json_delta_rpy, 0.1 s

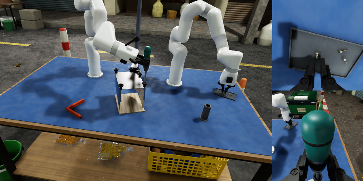R 471 115 335, 0 94 -35, 100 0 0, 34. L 157 682 43, 1 0 -100, 17 99 0, 11. Camera 1356 196 705, -84 -11 -53, -15 99 4

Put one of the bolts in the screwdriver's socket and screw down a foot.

{"right": {"grip": 0.27}}
